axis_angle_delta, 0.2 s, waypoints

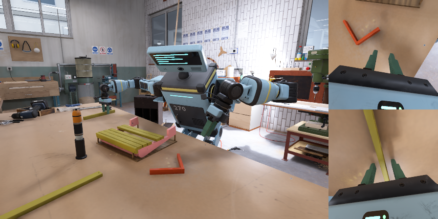R 256 -714 780, 0 0 -100, 5 -100 0, 44. L 504 322 880, 21 -37 -90, -97 4 -25, 33. Base. Camera 1213 629 1153, -78 -58 -22, -60 80 0

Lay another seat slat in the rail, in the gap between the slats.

right position: 0.0 0.0 0.0; rotation: -0.24 -0.97 0.03 0.5; gripper: 0.4
